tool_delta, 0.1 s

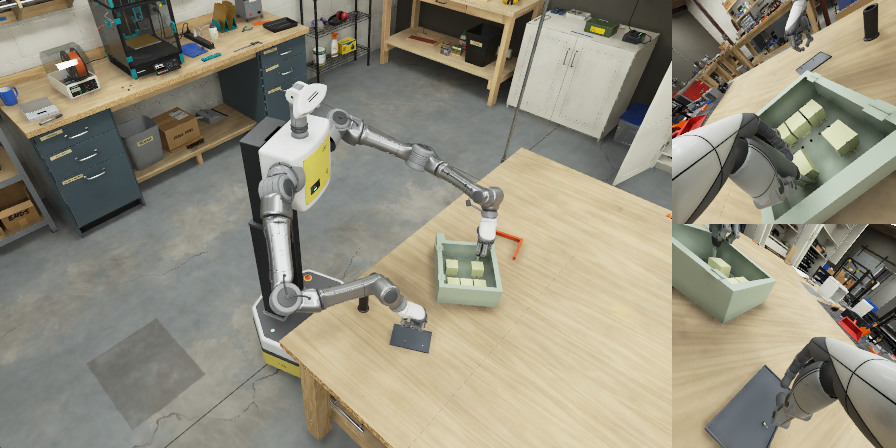R 263 1472 1036, 0 100 -1, 100 0 -9, 1, tips 18 38 122, 19 63 124, 7 47 80, -11 44 71. L 582 1432 1390, 4 100 7, 17 -8 98, 21, tips 15 -31 133, 26 -67 134, 6 -69 133, -11 -46 60. Base. Camera 1554, -1 68 74, 100 1 0

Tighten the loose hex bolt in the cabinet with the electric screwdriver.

R500501500t500500500i500499500m500500500r500500500 L500500506500500500485t493466485i498513496m500518491r500501501 B500500500
